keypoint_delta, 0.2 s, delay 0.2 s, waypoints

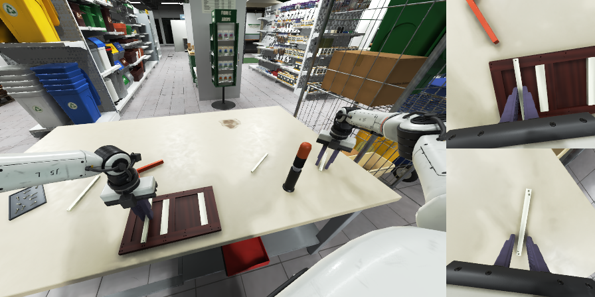R 485 511 529, 1 100 -1, 79 -1 -61, 30. L -263 500 264, 0 100 0, 97 0 23, 12. Base. Head -28 38. Camera 525, 0 61 79, 100 0 0

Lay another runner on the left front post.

R501502498499500502499501502 L500500500488500498511500503 B500500500
